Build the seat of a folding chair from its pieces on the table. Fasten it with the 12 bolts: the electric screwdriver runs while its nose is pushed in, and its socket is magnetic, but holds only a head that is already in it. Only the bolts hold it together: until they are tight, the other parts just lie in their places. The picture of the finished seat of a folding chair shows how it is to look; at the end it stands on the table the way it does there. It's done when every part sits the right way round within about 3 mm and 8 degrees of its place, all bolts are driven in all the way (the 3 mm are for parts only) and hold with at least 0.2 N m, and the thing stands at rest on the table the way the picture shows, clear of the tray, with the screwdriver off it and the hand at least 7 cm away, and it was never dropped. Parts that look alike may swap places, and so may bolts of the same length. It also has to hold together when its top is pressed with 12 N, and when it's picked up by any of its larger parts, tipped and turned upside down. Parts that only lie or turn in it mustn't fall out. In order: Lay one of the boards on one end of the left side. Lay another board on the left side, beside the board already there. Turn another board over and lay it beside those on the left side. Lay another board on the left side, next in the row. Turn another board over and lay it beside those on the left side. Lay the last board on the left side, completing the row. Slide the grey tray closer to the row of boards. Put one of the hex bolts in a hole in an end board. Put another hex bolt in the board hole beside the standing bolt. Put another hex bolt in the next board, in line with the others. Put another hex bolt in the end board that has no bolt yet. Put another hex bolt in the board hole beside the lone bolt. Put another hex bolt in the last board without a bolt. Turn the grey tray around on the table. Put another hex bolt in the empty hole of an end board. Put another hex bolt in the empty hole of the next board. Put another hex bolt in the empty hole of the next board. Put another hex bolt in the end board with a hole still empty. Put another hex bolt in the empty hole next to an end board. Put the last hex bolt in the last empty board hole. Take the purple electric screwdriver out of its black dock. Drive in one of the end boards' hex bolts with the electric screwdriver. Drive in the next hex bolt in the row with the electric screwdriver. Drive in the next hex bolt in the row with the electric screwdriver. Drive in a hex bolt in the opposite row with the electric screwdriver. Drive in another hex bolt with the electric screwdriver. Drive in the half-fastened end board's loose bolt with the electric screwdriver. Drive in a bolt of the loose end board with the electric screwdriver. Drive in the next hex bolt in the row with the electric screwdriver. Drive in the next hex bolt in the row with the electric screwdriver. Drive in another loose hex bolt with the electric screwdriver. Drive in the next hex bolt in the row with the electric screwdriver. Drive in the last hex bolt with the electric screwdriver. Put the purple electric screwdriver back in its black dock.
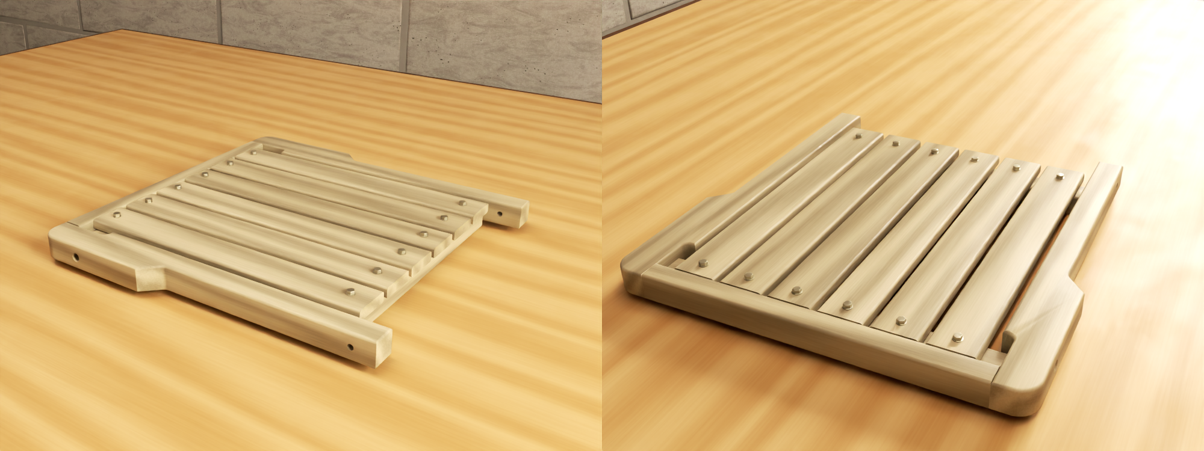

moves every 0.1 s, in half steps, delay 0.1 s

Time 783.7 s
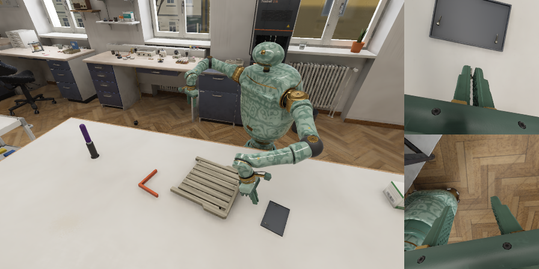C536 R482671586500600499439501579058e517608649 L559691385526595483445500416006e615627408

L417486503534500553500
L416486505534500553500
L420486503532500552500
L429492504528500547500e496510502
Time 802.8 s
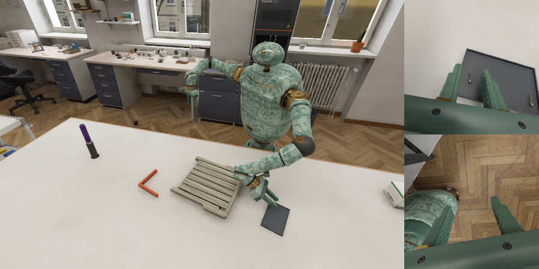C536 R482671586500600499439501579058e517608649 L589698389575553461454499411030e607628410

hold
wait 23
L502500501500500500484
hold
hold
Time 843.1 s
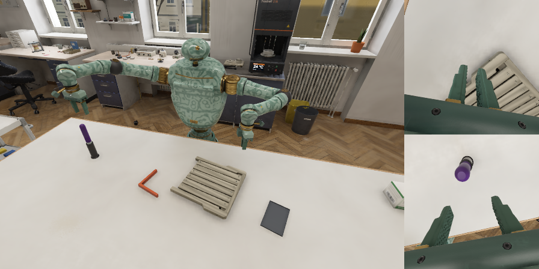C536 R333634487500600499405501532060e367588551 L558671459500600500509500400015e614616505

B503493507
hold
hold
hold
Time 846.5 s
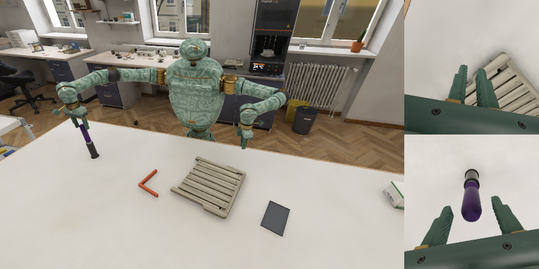C536 R333656479500600499405501531060e365601544 L558671459500600500510500401015e613616506

R499538504500502500500
R500528503
R502516501
hold
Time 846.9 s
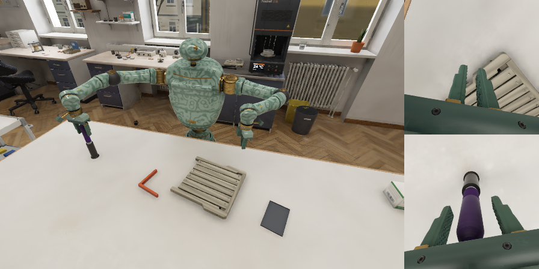C536 R333664479500600500405501531060e364604544 L558671459500600500510500401015e613616506

R499500502
hold
hold
R502498501
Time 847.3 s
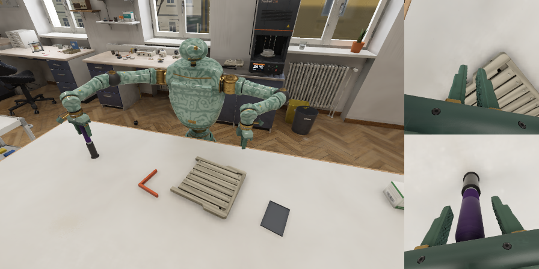C536 R333664479500600499405501531060e364604544 L558671459500600500510500401015e613616506

hold
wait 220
R500500500500500500460
R500500500500500500460
R502498501500500500460
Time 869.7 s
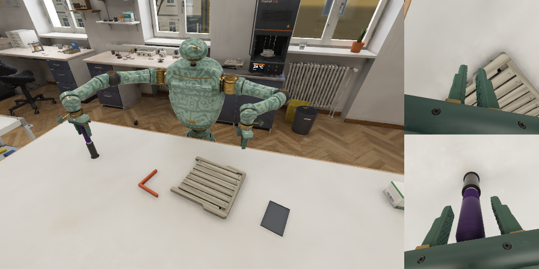C536 R333664479500600500405501531030e364604544 L558671459500600500510500401015e613616506

R499498502500500500490
R499498502500500500490
R499492502499500502490
R499486502
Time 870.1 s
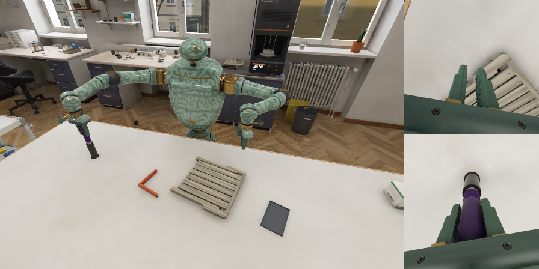C536 R333664479500600499405501531030e364604544 L558671459500600500510500401015e613616506

R499472504
R500458503 L500498503500500500485
R500442503 L495500504498504499500
R502430501 L487500505500510497500
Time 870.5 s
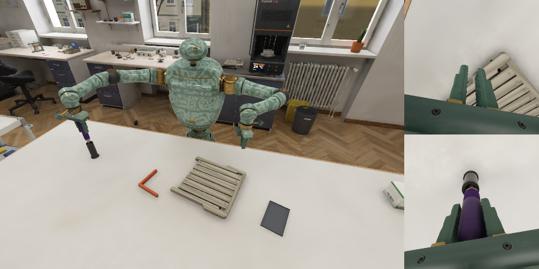C536 R333656479500600499405500531030e364600545 L558671460501600499509499400000e613616506

R500424500 L469502505499520494500
R500424500 L453504508497530491500
R504430498500498500500 L434504510496540488500
R508440496 L420504513495550487500
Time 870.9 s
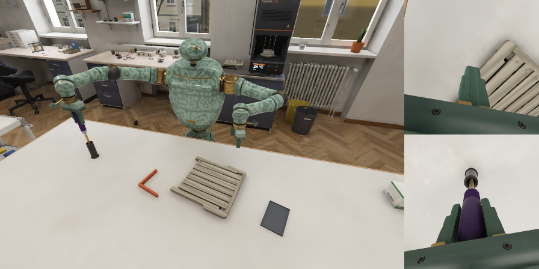C536 R333640479500600499405500531030e368593543 L548672461507600497488498401000e607618498

R516456491500492500500 L414506515494556484500
R525474486500482500500 L409508515493558483500
R539492479500472500500 L406508515493558483500
R555504470500462500500 L405508517494558484500
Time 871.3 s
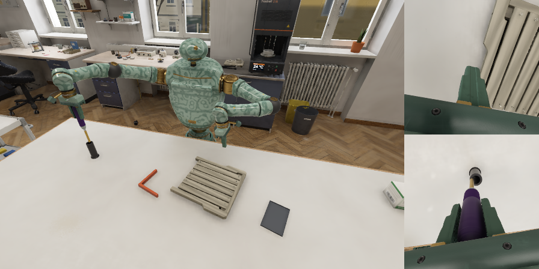C536 R338635476500600499402500519030e370590540 L528673464516598487448498415000e591621483

R568512462500452500500 L405508514493558485500
R578516454500448500500 L407508511490558486500
R585518452500444500500 L404506511488558489500
R586520453501442498500 L402506512486558492500
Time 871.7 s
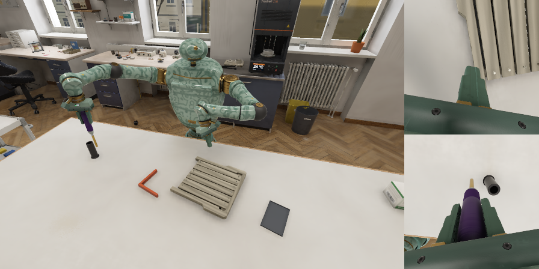C536 R354639466500600499402500481030e374590536 L507675466518595473416501445000e569623473

R582518455501444498500 L402506515483558496500
R579518457498448499500 L401508516482560497500e420544496
R570512463498454499500 L400508514481560499500
R558508470500462500500 L397506511483558500500
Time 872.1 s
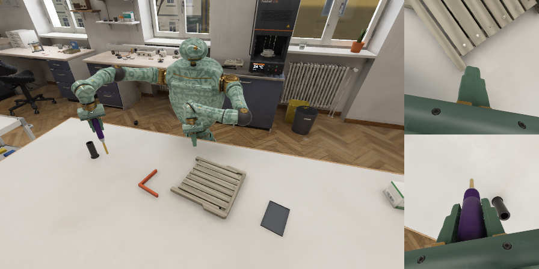C536 R371643457501600500417501444030e380591529 L485677469506589456401500487000e551631471

R540504477500474500500 L397506511482558502500
R526502484498484499500 L399508512482560502500
R513500492498492499500 L399508515481560503500
L400508518481560506500
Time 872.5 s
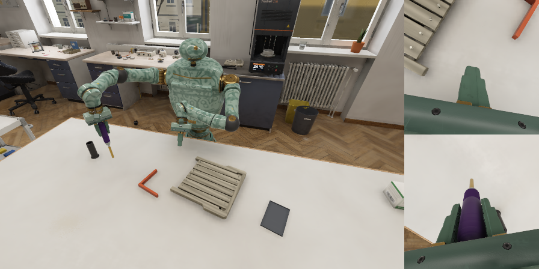C536 R377644453501600500426501433030e384592525 L463678472484583447405501530000e538643475

R502496501 L399504520485558511500
L397502521488560514500
L396502523489560516500
L397502521490560518500
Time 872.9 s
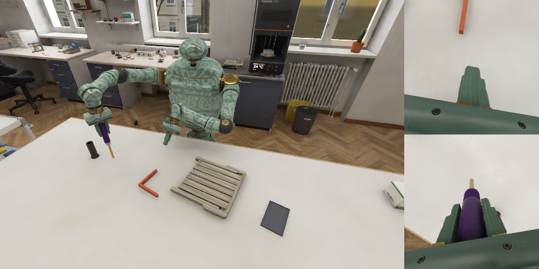C536 R377644452501600500426501433030e384592525 L440679477456576452426500567000e532648478

L396504523492560519500
L398504524491560520500
L400504525492560521500
L402504522495558518500
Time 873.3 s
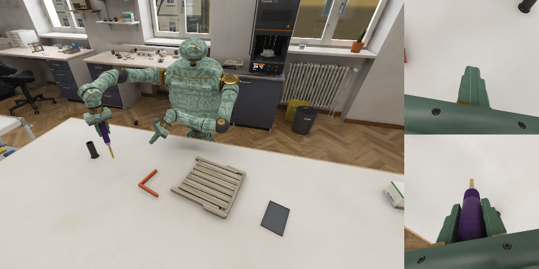C536 R377644452501600500426501433030e384592525 L418681482430566473462498592000e527646479

L414502518494550515500
L433502516495542514500e467486506
L455502512496530512500
L474500506499518509500
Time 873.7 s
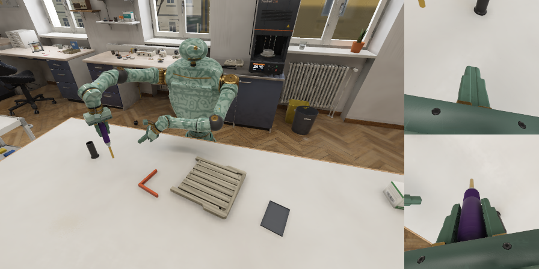C536 R377644452501600500426501433030e384592525 L402682487419559494492500600000e518643480

L489498502499508504500
hold
hold
hold
hold
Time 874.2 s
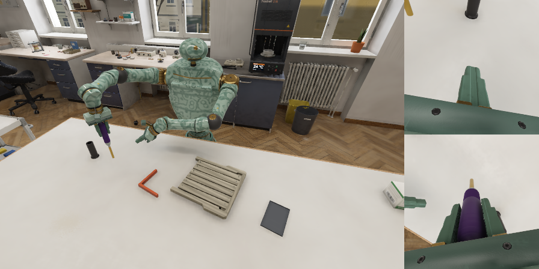C536 R377644452501600500426501433030e384592525 L401682487418557497496500600000e517642480

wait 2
B501506506
B503518520
R508496499500498503500 B504533537
B505545551
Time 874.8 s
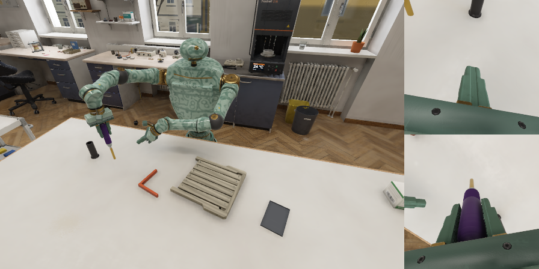C536 R386644446502600499428501430030e394592515 L409682481419558493492500600000e531642478

B505552558
B505553559
B505548553
B504537541
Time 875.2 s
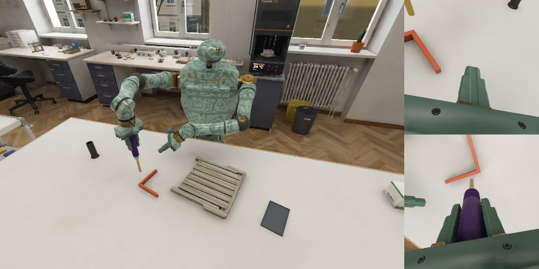C536 R434644421500600500442500419030e428592491 L450682460421557480475500597000e569642478

B503522525
B502511512
B504511512
B509520523
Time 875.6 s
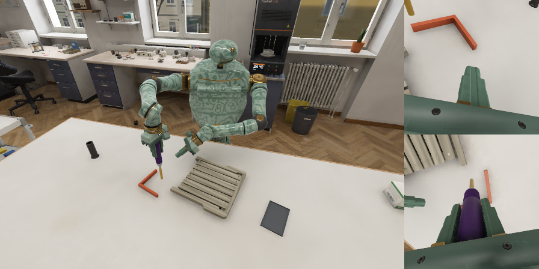C536 R452644414501600500447500415030e440592484 L466682453422557475469500595000e582642479

B513530535
B515537544
B516541548
B517542548
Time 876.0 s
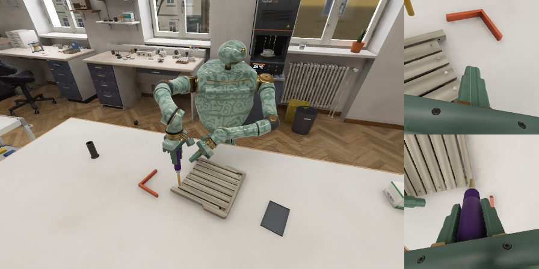C536 R485645400501600500457500410030e468592468 L494682441426557466458500591000e608642479

B516539546
B513533539
B510524528
B506513515
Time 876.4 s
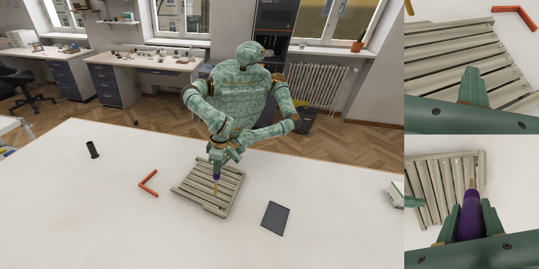C536 R523644390500600500469500405030e495592455 L527682431430557457447500585000e633642483

hold
L494500501
R498496503
hold
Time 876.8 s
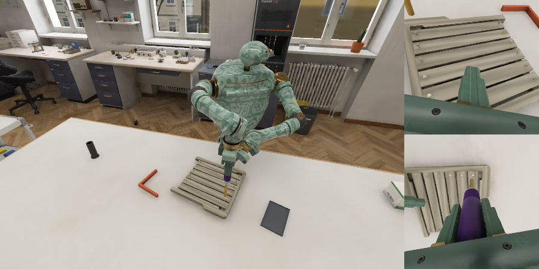C536 R527644389501600500470500404030e496592455 L530682430431557456446500584000e635642483

hold
hold
hold
hold
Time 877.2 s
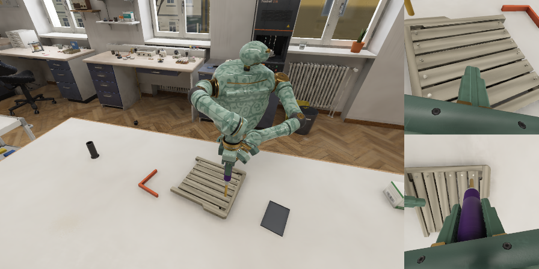C536 R527644389501600500470500404030e496592455 L531682430431557456446500584000e635642483

hold
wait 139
R500502503 L499506502
R500508503 L497516500
R498520503500502500500 L494532498500502500500
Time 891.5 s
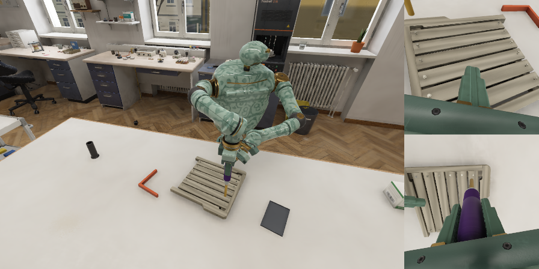C536 R528645389501600500470500404030e496593455 L530683430431557456446500584000e634643484

R495528504498504499500 L491546496
R496528502500504497500 L491548499500502500500
R498520503 L494538501
R499510504 L499524502499502502500
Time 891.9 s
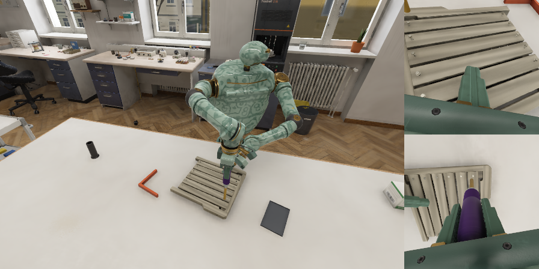C536 R527651389502600500468500405030e493596454 L529692429430557457447500585000e630646485

L502512501
hold
hold
hold
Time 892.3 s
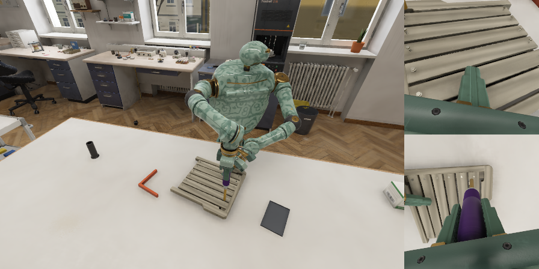C536 R527652389502600500468500405030e493596454 L529695429430557457448500585000e630647485

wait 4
L499502502
L499504502
L500506503
L502504501
L502502501
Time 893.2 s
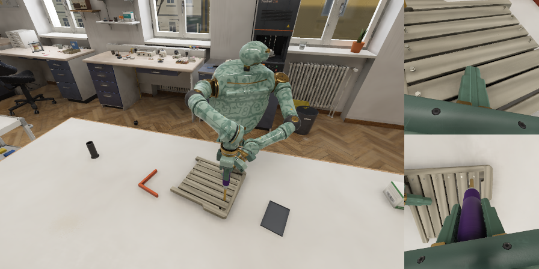C536 R527652389502600500468500405030e493596454 L529696429430557457448500585000e630648486

hold
hold
hold
hold
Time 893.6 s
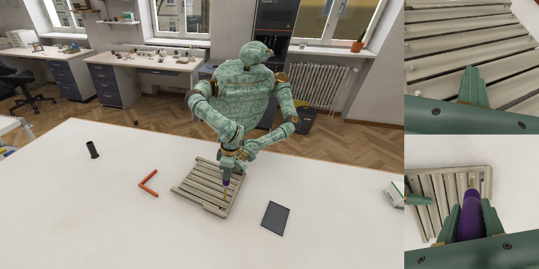C536 R527652389502600500468500405030e493596454 L529696429430557457448500585000e630648486

L499502502e497488493
L499506502
L500508500
L502508501
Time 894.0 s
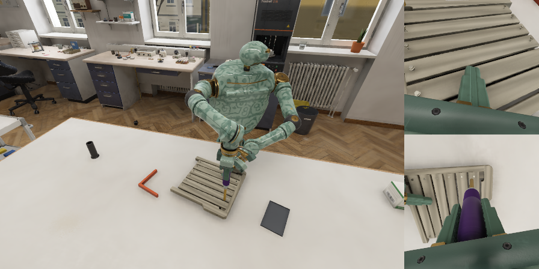C536 R527652389502600500468500405030e493596454 L528696429429556457448500585000e630646485

R500498500 L502510501
hold
hold
hold
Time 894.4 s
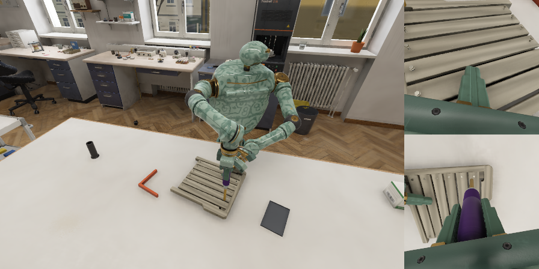C536 R527652389502600500468500405030e493596454 L529696429429556457448500585000e630646485

hold
hold
hold
hold
